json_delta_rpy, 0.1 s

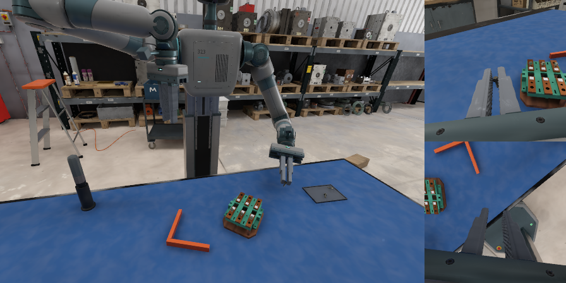R 455 -228 338, 0 0 -100, -77 -64 0, 24. L 597 163 131, 83 -49 -28, -49 -87 7, 11. Base. Camera 1069 -253 551, -86 24 -44, 25 97 4

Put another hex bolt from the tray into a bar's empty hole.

{"left": {"position": {"x": 2.2, "y": -20.5, "z": -3.2}, "rotation": {"roll": 0.2, "pitch": -0.1, "yaw": 0.0}, "grip": 0.00}}
